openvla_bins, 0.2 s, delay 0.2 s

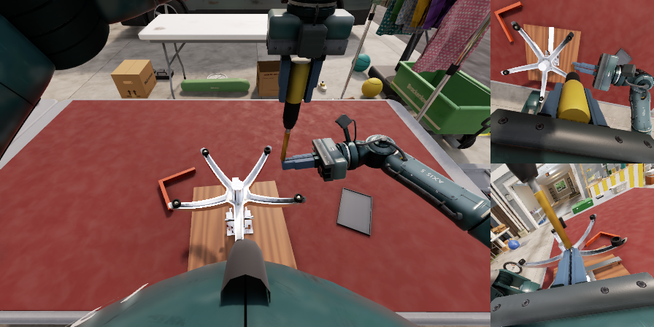R 100 0 512, -99 13 10, 1 -57 82, 2. L 89 -123 378, 0 69 73, 100 1 -1, 34. Base. Head 0 47. Camera 604, 0 -68 -73

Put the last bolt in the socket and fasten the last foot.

128 128 128 131 128 128 0 128 128 128 128 128 128 0 128 128 128 128 128
